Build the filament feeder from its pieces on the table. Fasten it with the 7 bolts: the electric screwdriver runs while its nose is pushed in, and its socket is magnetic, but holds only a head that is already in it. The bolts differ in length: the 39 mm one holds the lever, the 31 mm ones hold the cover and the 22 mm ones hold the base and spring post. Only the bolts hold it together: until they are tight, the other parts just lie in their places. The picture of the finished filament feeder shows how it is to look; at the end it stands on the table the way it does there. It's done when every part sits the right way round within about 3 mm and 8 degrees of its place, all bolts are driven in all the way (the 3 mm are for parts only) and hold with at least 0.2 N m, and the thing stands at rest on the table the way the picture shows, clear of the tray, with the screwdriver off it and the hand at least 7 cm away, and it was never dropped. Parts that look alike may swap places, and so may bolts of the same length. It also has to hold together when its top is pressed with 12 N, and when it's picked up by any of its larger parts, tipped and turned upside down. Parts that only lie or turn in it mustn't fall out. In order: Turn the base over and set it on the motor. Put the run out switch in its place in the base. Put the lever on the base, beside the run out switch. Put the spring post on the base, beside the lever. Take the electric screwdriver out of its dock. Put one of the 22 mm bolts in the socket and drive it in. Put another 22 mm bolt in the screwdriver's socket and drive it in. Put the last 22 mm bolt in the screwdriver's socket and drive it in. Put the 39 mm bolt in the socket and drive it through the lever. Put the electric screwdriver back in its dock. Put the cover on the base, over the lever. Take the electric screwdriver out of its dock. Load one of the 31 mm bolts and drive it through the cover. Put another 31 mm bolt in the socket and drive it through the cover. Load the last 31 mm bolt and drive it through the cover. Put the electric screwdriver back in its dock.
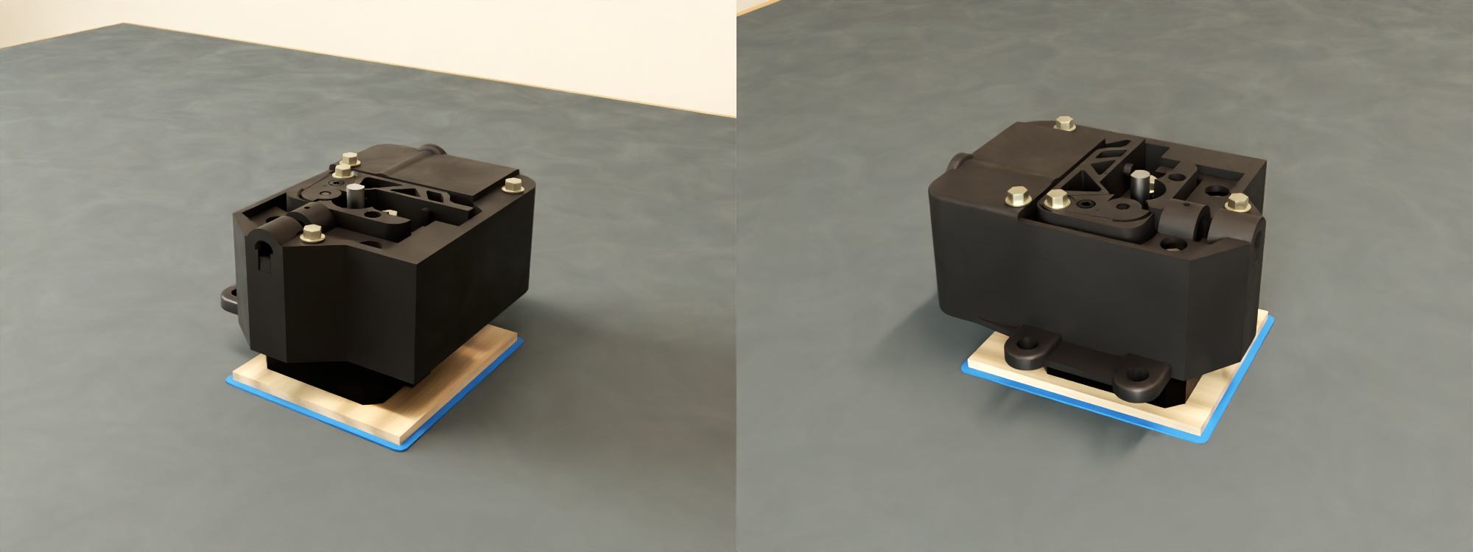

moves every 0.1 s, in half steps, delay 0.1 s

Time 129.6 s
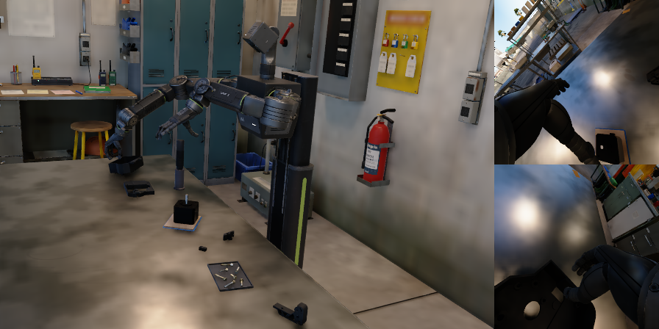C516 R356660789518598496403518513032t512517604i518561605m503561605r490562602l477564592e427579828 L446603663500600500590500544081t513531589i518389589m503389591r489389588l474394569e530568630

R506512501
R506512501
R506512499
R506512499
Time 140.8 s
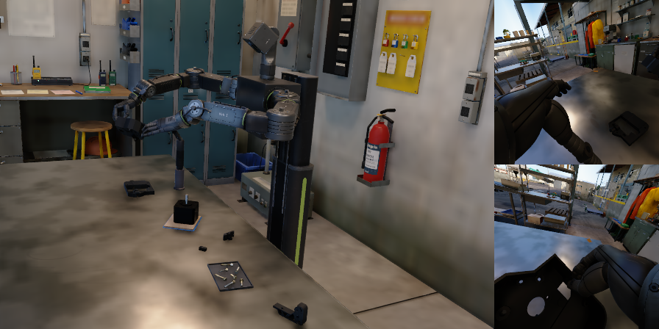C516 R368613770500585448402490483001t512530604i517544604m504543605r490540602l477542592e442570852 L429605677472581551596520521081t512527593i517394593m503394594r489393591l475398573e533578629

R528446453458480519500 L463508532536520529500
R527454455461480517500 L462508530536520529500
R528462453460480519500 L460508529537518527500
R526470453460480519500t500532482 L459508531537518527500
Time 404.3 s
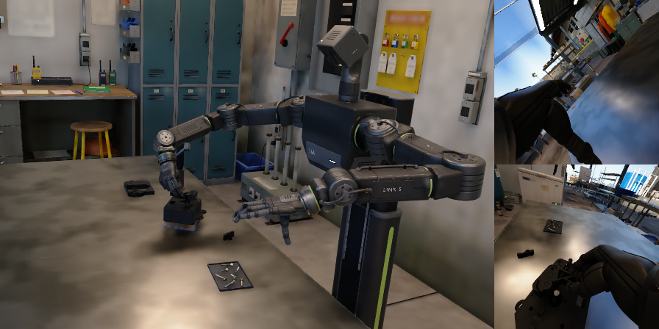C516 R452647644545589495490500400011t513526605i520551605m505550605r492536547l482535542e491589711 L516611495458590497590543507081t512528593i518394593m503394595r490394592l475398573e629576509

R502506501
R504510501
R503510503
R501512502
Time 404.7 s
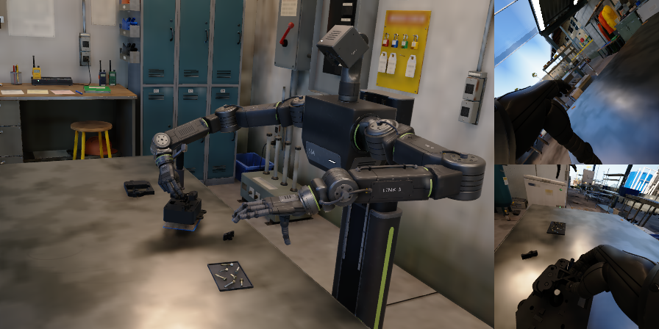C516 R452648644549587497493500400011t513526605i520551605m505550605r492536547l482535542e490590708 L516612495458591497590543507081t512528593i518394593m503394595r490394592l475398573e629576509

R502510501
R502510501
R502510501
R502510501
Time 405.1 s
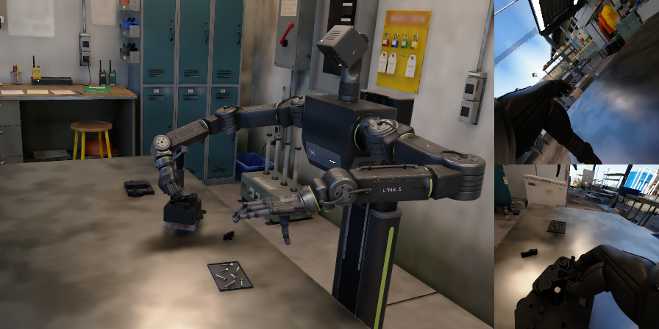C516 R452650644549587497493500400011t513526605i520551605m505550605r492536547l482535542e490591708 L516612495458591497590543507081t512528593i518394593m503394595r490394592l475398573e629576509

R502508501
R504506501i498494498
R504504501
R502504501i499494498
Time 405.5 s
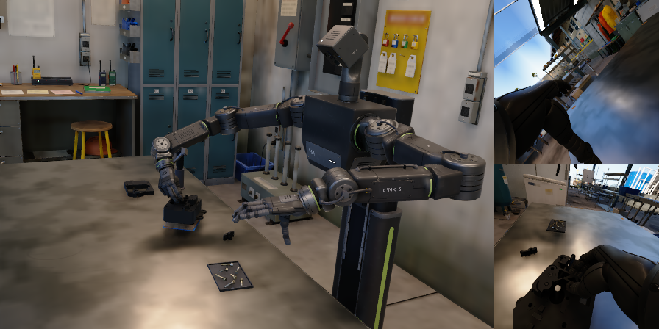C516 R452652644549587497493500400011t513526605i519551605m505550605r492536547l482535542e490592707 L516612495458591497590543507081t512528593i518394593m503394595r490394592l475398573e629576509

R502504501
R502504501t500515495
hold
R501502502
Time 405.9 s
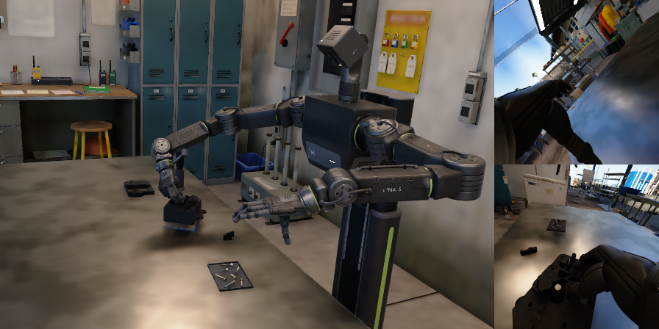C516 R452652644549587497493500400011t513526605i520551605m505550605r492536547l482535542e490593707 L516612495458591497590543507081t512528593i518394593m503394595r490394592l475398573e629576509

hold
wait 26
Rt499515495
hold
hold
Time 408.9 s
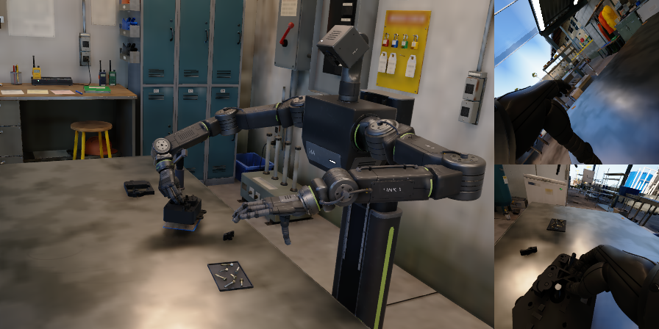C516 R452653644549587497493500400011t512526605i520551605m505550605r492536547l482535542e490593707 L516612495458590497590543507081t512528593i518394593m503394595r490394592l475398573e629576509

hold
hold
hold
hold
hold
hold
hold
hold
hold
hold
hold
hold
Rt500515495
hold
hold
hold
Rt501515496
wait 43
R502500501
R502498501
Rt500508498i499497499m500496498e497492495
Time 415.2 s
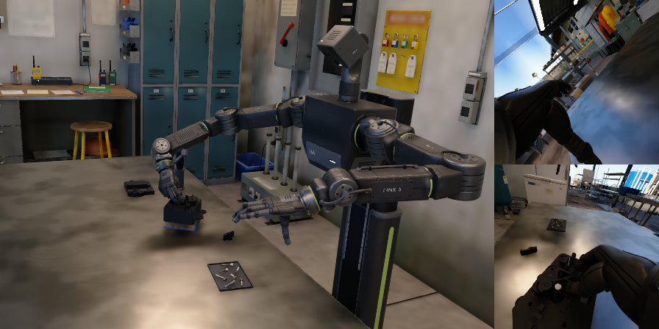C516 R452653644549587497493500400011t512526605i520551605m505550605r492536547l482535542e490593707 L516612495458590497590543507081t512528593i518394593m503394595r490394592l475398573e629576509

Rt500501500i500501500m500499500
Rt500499500m500501500
R503500503t500496500i500503500m500504500
Rt500495500i500504500m500505500r500499501l500499501
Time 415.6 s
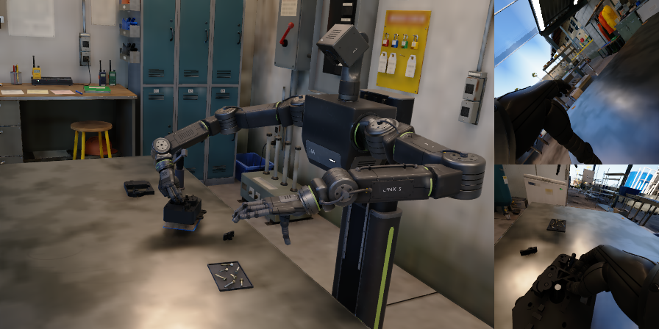C516 R452652644549587497493500400012t512526605i519551605m505550605r492536547l482535543e490592707 L516612495458590497590543507081t512528593i518394593m503394595r490394592l475398573e629575509

Rt500495500i500505500m500506500r500499504l500499504
Rr500499504l500499505
Rr500499505l500499505
Rr500499505
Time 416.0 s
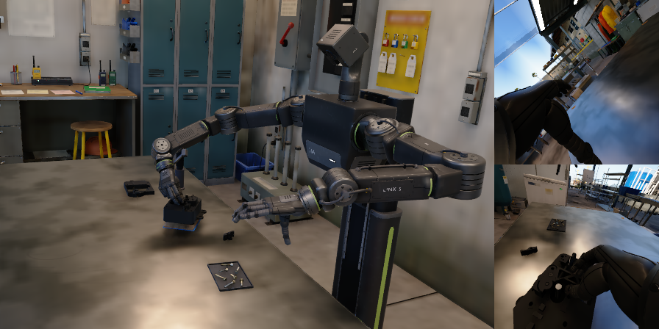C516 R452652644549587497493500400022t512521605i519556605m505556605r492535550l482533547e490592707 L516612495458591497590543507081t512528593i518394593m503394595r490394592l475398573e629575509

Rt501500499l500500502
R502488501
R502472501r500500501l500500501
R502456501
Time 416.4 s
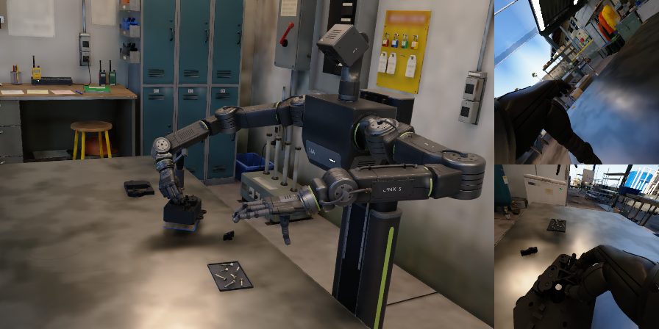C516 R452652644549587497493500400023t513521604i519557605m505557605r492534555l482533549e490591707 L516612495458591497590543507081t512528593i518394593m503394595r490394592l475398573e629575509

R502450501
R502456501
hold
hold
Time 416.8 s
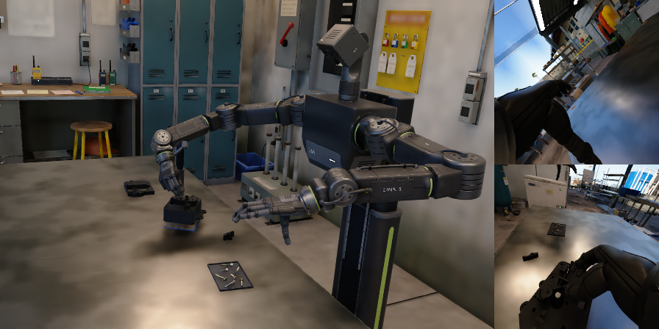C516 R453644644549587497493500400023t513521604i519557605m505557605r492534555l482533550e490588709 L516612495458590497590543507081t512528593i518394593m503394595r490394592l475398573e629575509

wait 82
Rt500500501i500501501
Rt500496502i500507502m500496497
Rt500485502i498518502m499486486
Rt500475500i495526499m500480471
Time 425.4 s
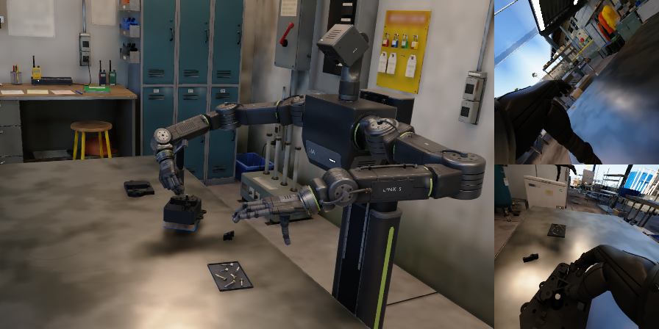C516 R453644644549587497493500400025t513520605i520559606m505556604r492534555l482533550e490588709 L516612495458591497590543507081t512528593i518394593m503394595r490394592l475398573e629575509

Rt500474498i494524497m501485464
Rt500482497m501496476
Rm500499489
Ri499502499m500500496
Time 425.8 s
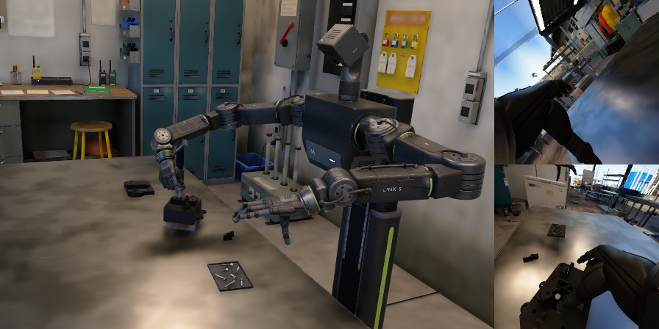C516 R453644644549587497493500400053t513495605i514586605m505536570r492534555l482533550e490588709 L516612495458591497590543507081t512528593i518394593m503394595r490394592l475398573e629575509

Rm500500497
hold
Rm500500499
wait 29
R502498501500498500500t500502501i500492502
R514494494499492504500t500508501i500486502
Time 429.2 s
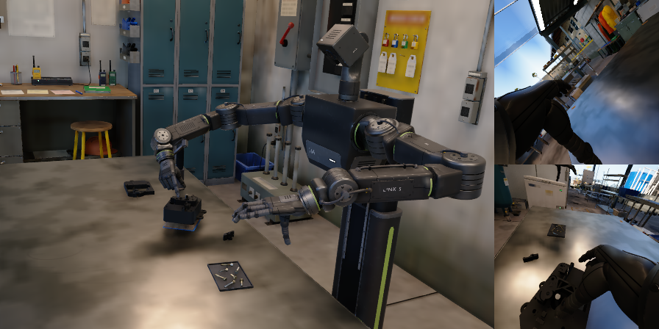C516 R453644644549587497493500400061t512490603i513589604m505537563r492534555l482533550e490588709 L516612495458591497590543507081t512528593i518394593m503394595r490394592l475398573e629575509

R527490485498484508500t500512501i500484501
R546488476494474515500t500511501i500488500
R559486467493468519500i499489500
R571486462490462520500t500504499i499488500
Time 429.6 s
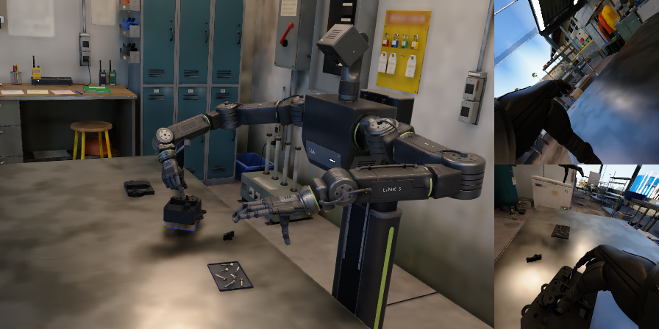C516 R456643642545589499501499400042t512500606i513572605m505537563r492534555l482533550e491588710 L516612495458591497590543507081t512528593i518394593m503394595r490394592l475398573e629575509

R574486459490460522500t500504498i500489500e501492504
R577494458490458522500t500507499i500494500
R576504459490458522500t500510500i500497500
R576516461492458521500t500511500
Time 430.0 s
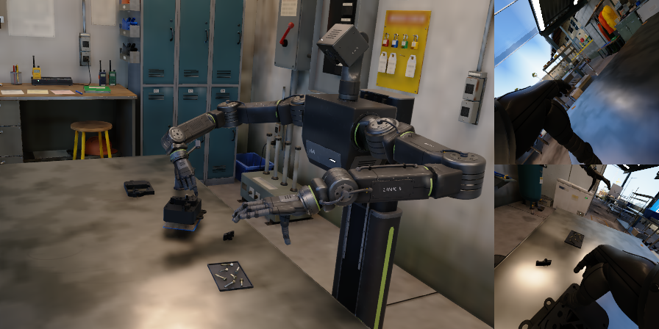C516 R467641635533594503524495403029t513507604i512560606m505536562r492534555l482533550e491586712 L516611495458590497590543507081t512528593i518394593m503394595r490394592l475398573e629575509

R574526461490458520500t500501500i500497499
R574536461490458522500t500504499i501493498m500500499r500500499
R571546462490458522500t501508498i502488497m500500497r500500497l500500498e491518474
R573554463490460522500t501512498i502488497l501500498
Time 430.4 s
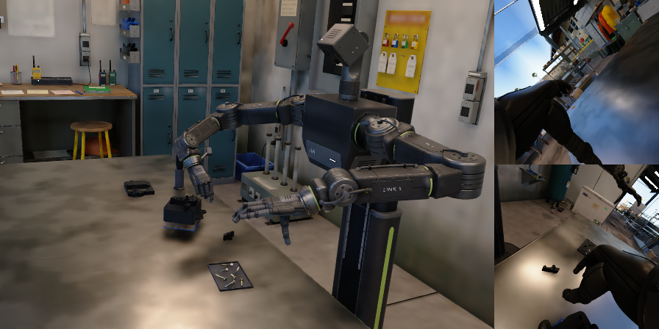C516 R479645628520598505547495412020t513514604i513557605m505536562r492534555l482533550e491588710 L516612495458591497590543507081t512528593i518394593m503394595r490394592l475398573e629575509

R573560463490460522500i501492498m500500497
R571564464492462521500t500507499m500500497r500500498l501500498
R563568468493466519500t499496502i498512503m500500502r500500502l500500502
R543566479495478511500m500501503
